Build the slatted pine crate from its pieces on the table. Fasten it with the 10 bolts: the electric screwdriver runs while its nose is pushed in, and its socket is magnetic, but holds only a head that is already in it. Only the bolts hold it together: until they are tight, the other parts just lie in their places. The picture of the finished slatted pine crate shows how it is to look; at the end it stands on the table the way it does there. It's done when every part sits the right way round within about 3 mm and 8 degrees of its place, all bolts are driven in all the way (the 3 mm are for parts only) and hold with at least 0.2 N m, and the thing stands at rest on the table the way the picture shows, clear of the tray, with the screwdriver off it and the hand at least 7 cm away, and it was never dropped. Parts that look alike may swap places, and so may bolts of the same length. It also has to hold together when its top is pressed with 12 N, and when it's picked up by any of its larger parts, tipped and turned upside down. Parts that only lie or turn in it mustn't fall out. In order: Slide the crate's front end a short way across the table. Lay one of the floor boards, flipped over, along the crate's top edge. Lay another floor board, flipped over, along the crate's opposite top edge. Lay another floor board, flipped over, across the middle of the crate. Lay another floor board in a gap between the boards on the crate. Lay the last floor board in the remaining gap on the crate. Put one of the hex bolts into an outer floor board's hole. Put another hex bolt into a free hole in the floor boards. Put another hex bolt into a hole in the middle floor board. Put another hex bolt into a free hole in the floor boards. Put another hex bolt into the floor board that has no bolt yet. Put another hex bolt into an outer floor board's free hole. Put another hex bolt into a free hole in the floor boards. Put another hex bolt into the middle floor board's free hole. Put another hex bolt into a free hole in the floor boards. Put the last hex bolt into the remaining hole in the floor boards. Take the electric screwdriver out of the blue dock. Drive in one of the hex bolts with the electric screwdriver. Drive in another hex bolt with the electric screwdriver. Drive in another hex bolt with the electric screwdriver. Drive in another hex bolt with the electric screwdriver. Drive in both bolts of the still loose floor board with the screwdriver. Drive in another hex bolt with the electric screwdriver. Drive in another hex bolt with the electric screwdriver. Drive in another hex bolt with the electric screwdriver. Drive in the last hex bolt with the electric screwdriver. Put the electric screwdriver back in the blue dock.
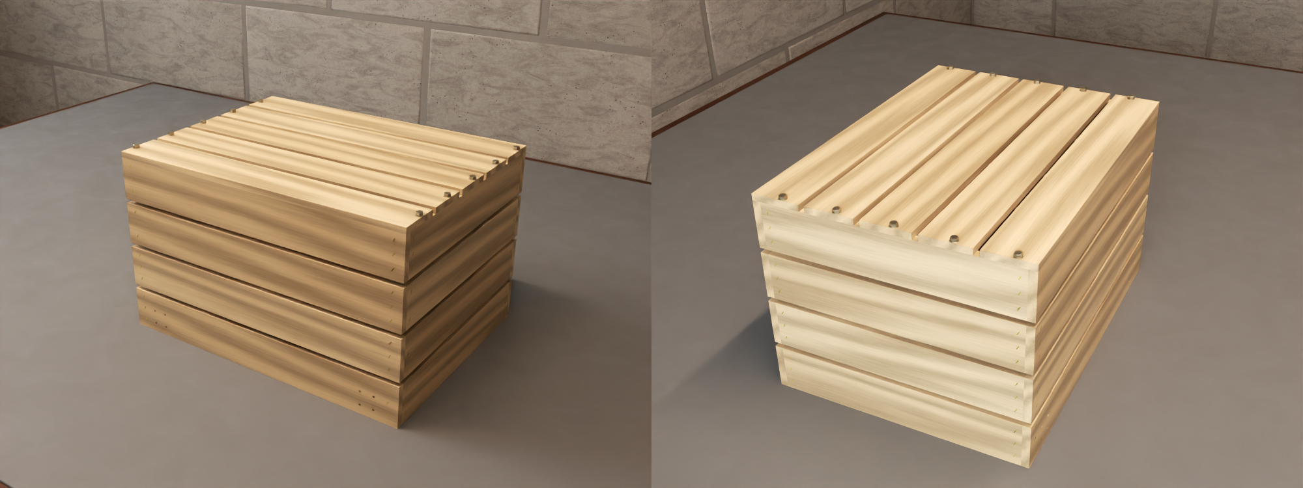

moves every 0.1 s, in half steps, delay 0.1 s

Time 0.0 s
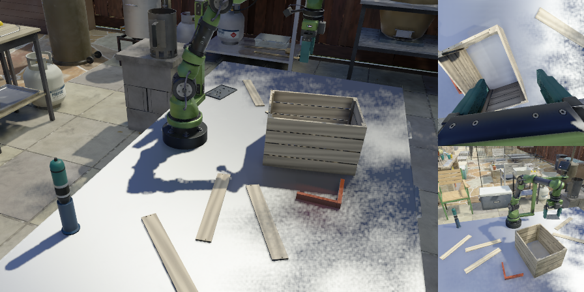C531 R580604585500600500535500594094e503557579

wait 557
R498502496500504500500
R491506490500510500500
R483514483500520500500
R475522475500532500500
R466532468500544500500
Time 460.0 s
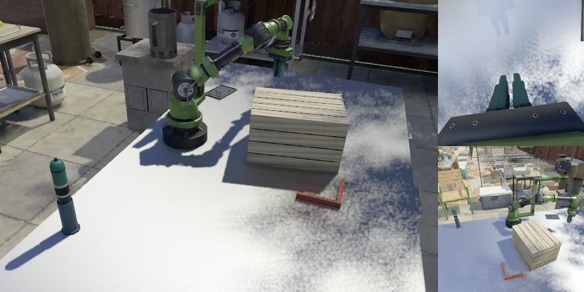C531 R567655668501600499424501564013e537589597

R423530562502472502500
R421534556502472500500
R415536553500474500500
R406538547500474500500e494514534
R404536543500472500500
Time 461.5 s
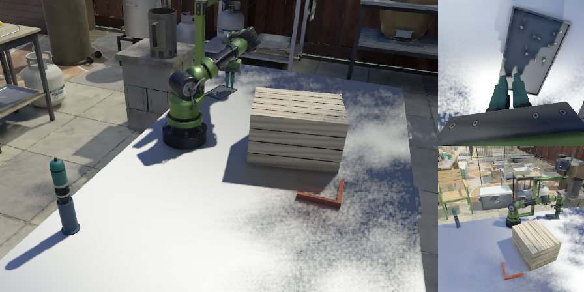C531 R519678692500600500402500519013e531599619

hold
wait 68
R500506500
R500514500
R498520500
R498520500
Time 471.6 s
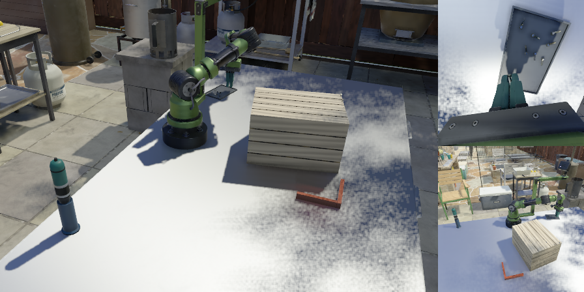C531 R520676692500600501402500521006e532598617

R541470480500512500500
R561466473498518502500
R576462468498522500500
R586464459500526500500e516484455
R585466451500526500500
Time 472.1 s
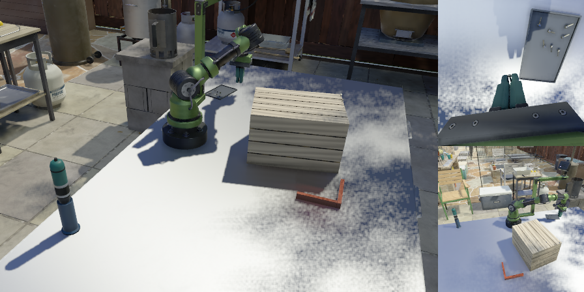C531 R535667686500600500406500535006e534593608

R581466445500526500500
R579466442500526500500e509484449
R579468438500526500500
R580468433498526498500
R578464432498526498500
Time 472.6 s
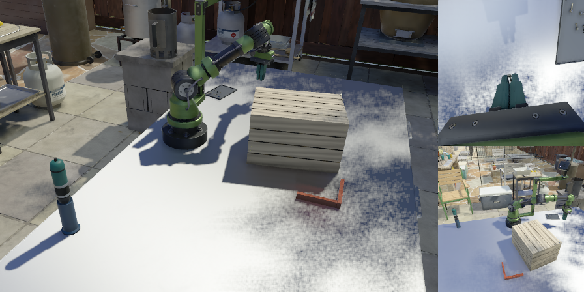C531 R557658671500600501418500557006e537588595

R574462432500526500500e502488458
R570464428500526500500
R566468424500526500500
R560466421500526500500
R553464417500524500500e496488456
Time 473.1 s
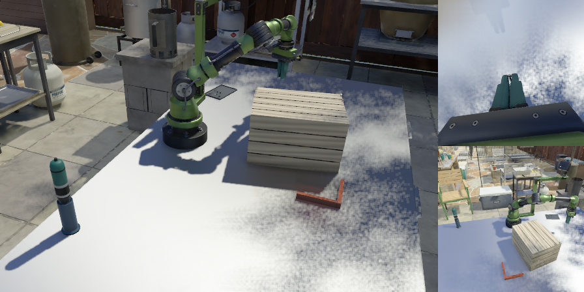C531 R577649651500600501434500575006e536584583

R551464415498524500500
R553466417498526500500
R551468415500526500500
R545470411500526500500
R537468410500526500500
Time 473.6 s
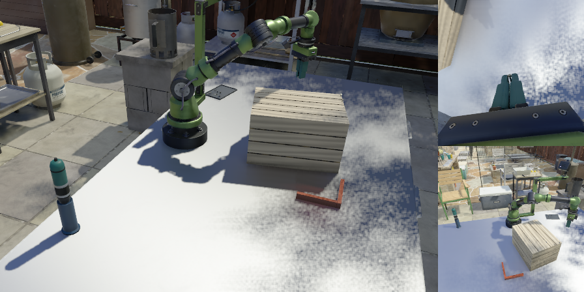C531 R591639628500600501454500589006e535582573

R531468410498524500500e490492464
R527466406498524500500
R525464402500526500500
R523466401500526500500
R521470403500526500500
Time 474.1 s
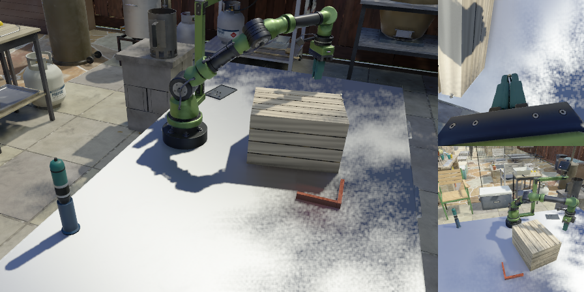C531 R600630603500600501477499597006e531579564

R519478403498526500500
R516486399498526500500
R508496399500526500500e490504459
R499504402500526500500
R499514408500524500500
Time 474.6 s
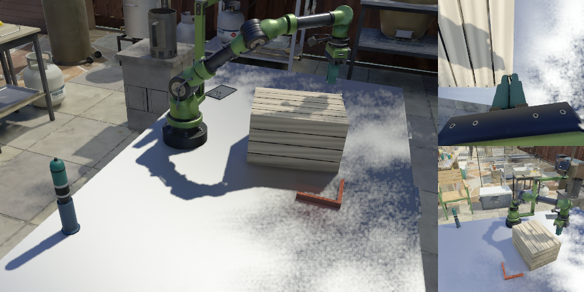C531 R604626576501600500501500600006e529579555

R503518418500520500500
R502524436498516500500
R499524454498510500500
R499522476500506500500
R498518494
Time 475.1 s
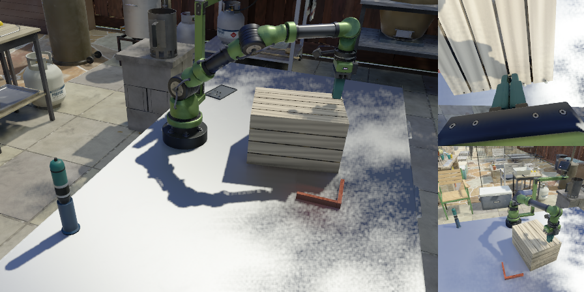C531 R604631558500600500516500599006e527581548

R500510500
hold
R500500500
hold
hold
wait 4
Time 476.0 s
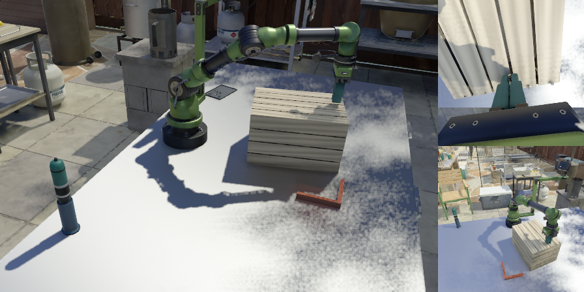C531 R604633558500600500517500599006e527581548

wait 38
R500502502
R502506504
R502510506
R500510504
R500510502
R500508498e499506490
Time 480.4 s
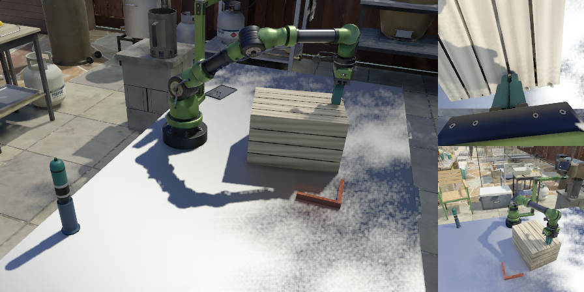C531 R604635559500600500517500599006e527581547

R500506498500500500514
R500504498500500500507
hold
hold
hold
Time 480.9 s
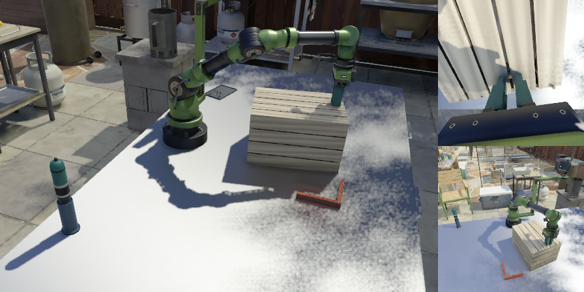C531 R604636558500600500517500599014e527582546

hold
hold
hold
hold
hold
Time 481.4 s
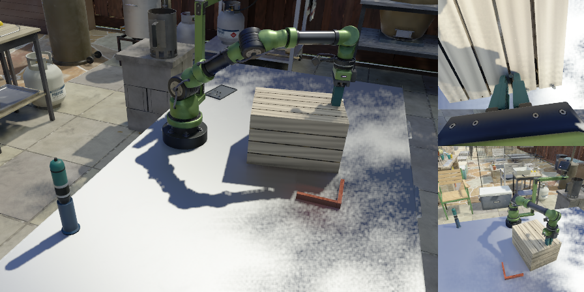C531 R604636558500600500517500599013e527582546

hold
hold
hold
hold
hold
hold
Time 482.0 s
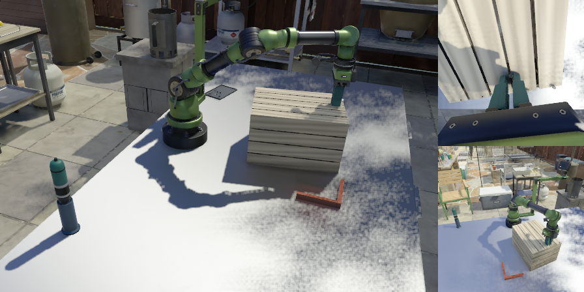C531 R604636558500600500517500599013e527582546

hold
hold
hold
hold
hold
hold
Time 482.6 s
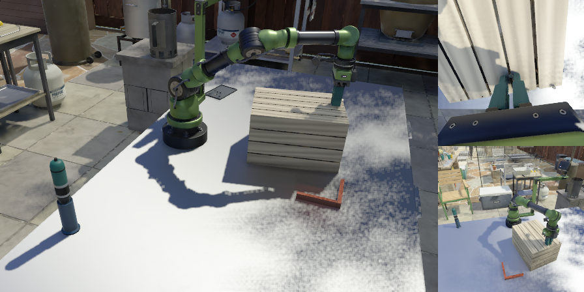C531 R604636558500600500517500599013e527582546

hold
hold
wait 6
R500502500500500500487
hold
hold
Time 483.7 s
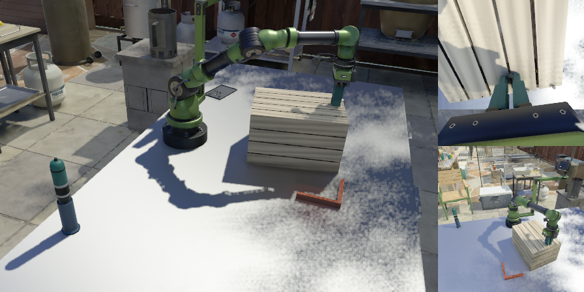C531 R604636558500600500517500599013e527582546

hold
R500502500
hold
hold
hold
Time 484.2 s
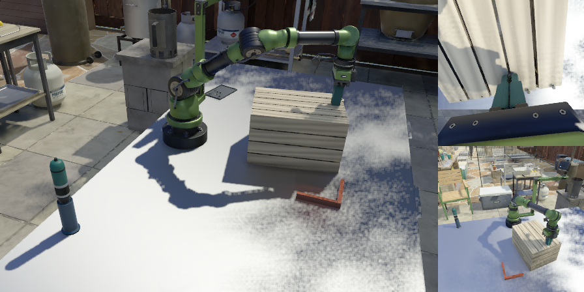C531 R604636558500600500517500599006e527582546

hold
hold
hold
hold
hold
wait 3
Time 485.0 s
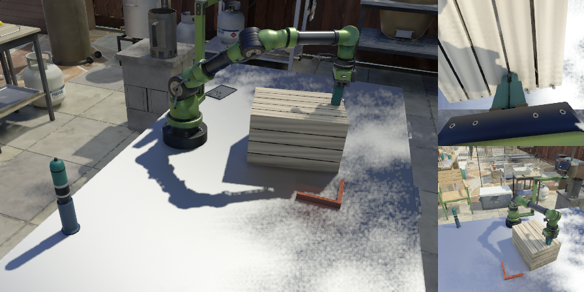C531 R604636558500600500517500599006e527582546

hold
hold
hold
hold
hold
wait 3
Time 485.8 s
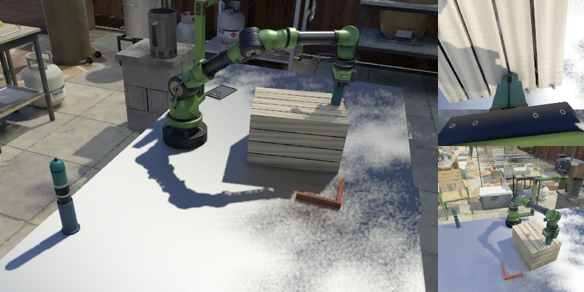C531 R604636558500600500517500599006e527582546

R500500500
R500498500
R500494500
R500490500
R502486500
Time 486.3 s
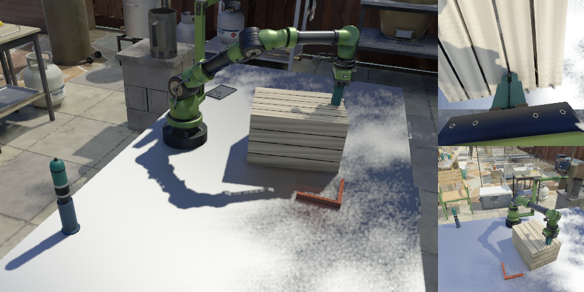C531 R604635558500600500517500599006e527582547

R502482498
R500484498
R500490500
R506492496
R510492491
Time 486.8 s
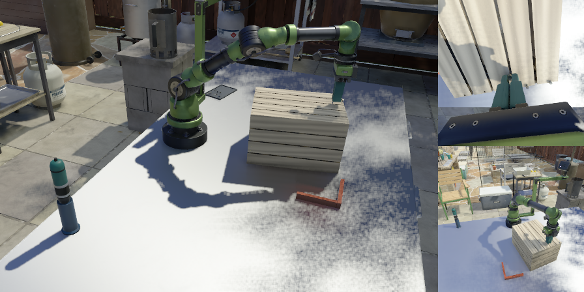C531 R604632558500600500517500599006e528581548

R513494487
R519496481
R523498481
R523498479
R519498483
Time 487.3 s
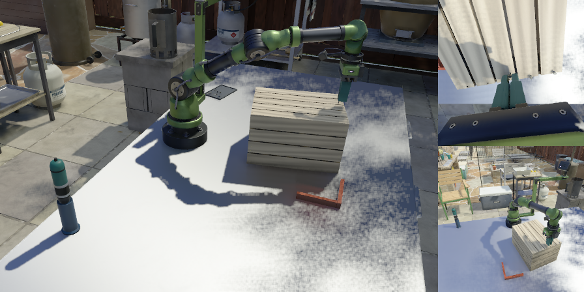C531 R610631553500600500517500599006e533586552

R513498489
hold
hold
hold
R502500500
hold
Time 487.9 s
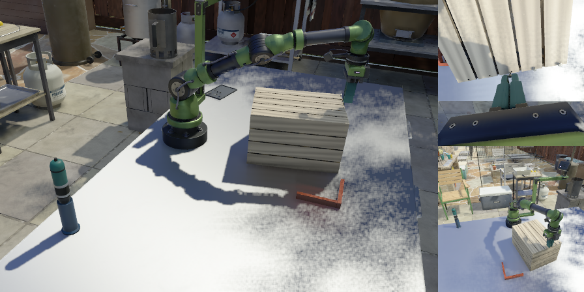C531 R612630552500600500517500599006e536588553

hold
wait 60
R500502500
R502504502
R504506502
R504508502500500502500
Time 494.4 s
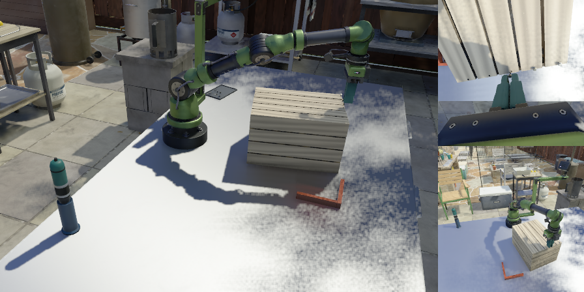C531 R612631552500600500517500599006e536589554

R504508502
R502506502
hold
hold
hold
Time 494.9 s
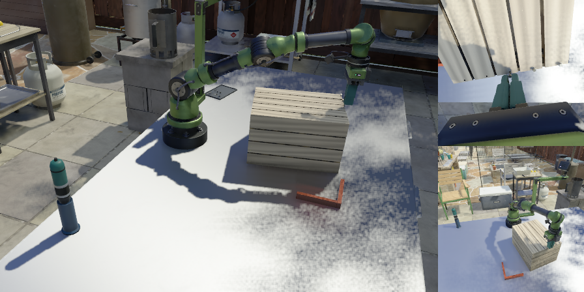C531 R613632553500600500517500599006e537590554

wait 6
R500502498
R500504498
R498504500
R498504502
R500504502
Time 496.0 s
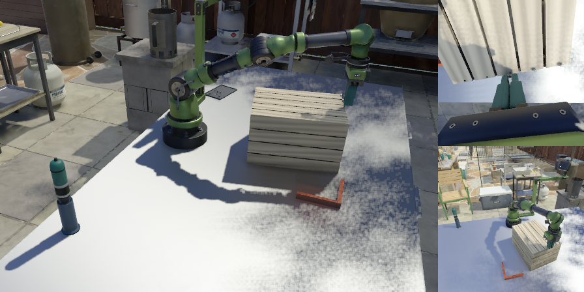C531 R612633552500600500517500599006e536590553

R502506500
R502508500
R500508500
hold
hold
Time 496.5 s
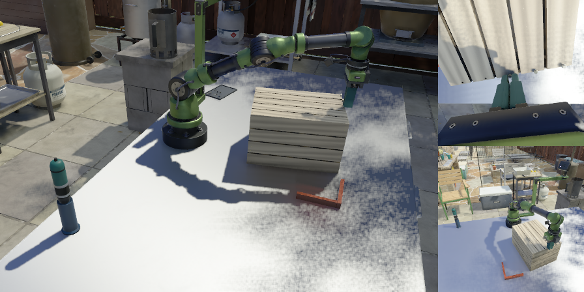C531 R613635552500600500517500599006e536590553

hold
hold
hold
hold
hold
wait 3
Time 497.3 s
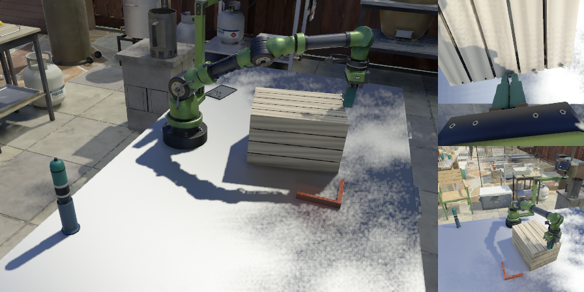C531 R613635552500600500517500599006e536590553

hold
hold
hold
hold
hold
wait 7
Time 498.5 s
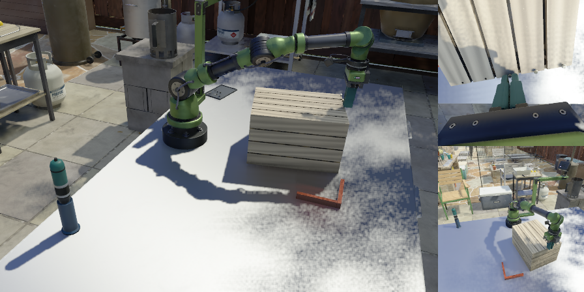C531 R613635552500600500517500599006e536590553

hold
hold
hold
hold
hold
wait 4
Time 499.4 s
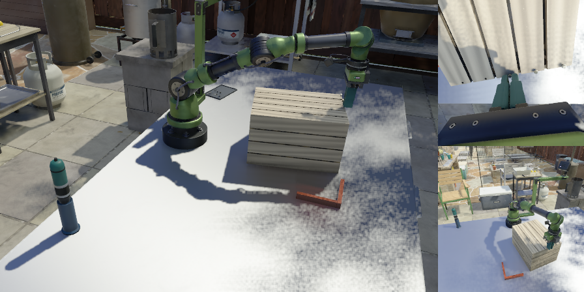C531 R613635552500600500517500599006e536590553

hold
hold
hold
hold
hold
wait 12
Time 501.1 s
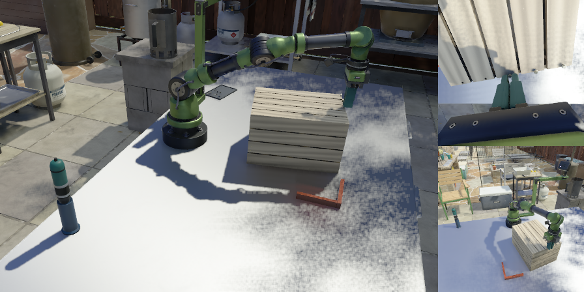C531 R613635552500600500517500599006e536590553

hold
hold
hold
hold
hold
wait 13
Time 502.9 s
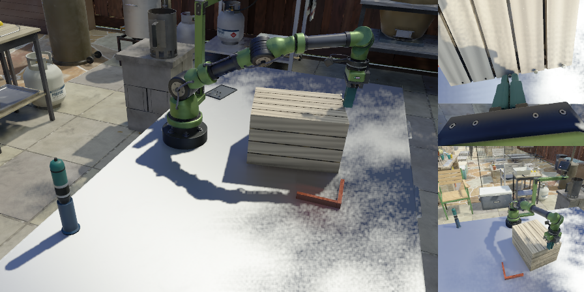C531 R613635552500600500517500599006e536590553

hold
hold
hold
hold
hold
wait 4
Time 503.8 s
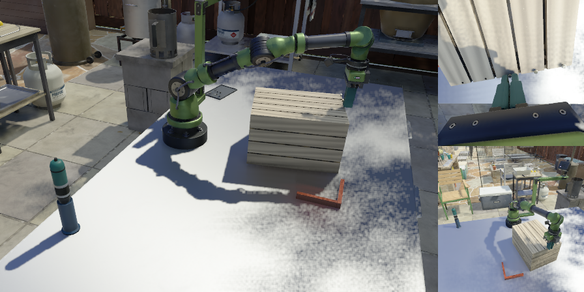C531 R613635552500600500517500599006e536590553

hold
hold
hold
hold
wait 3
R500500500500500500515
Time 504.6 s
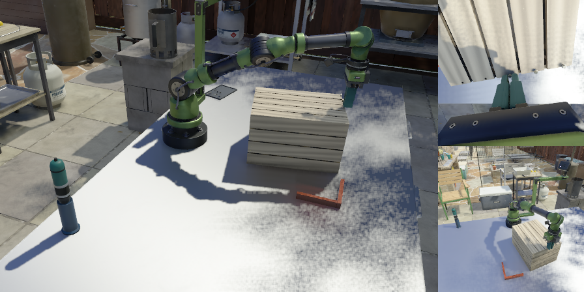C531 R613635552500600500517500599006e536590553

R500500500500500500507
hold
hold
hold
hold
hold
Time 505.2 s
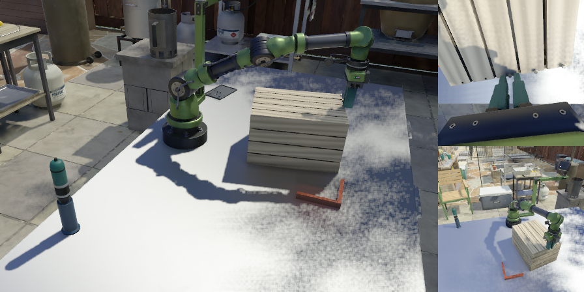C531 R613635552500600500517500599013e536590553

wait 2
R500496500
R500492500
R500488500
R502484500
R502476500
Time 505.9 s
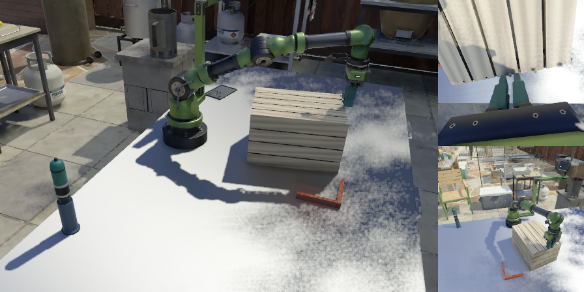C531 R613633552500600500517500599013e537590554

R500476504
R500480508
R499484518
R498486536500502500500
R497486558500506500500
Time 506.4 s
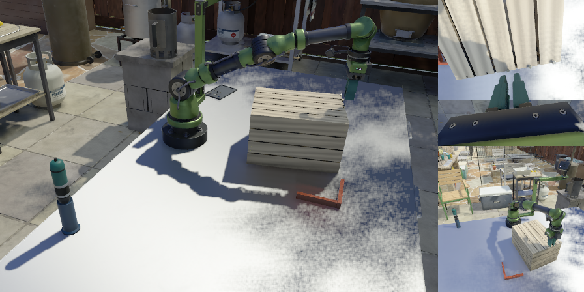C531 R612627557500600500517500599013e538589558

R497490582500508500500
R493494599500508500500e493482522
R486496601500508500500
R479502599500508500500
R476508602500508500500
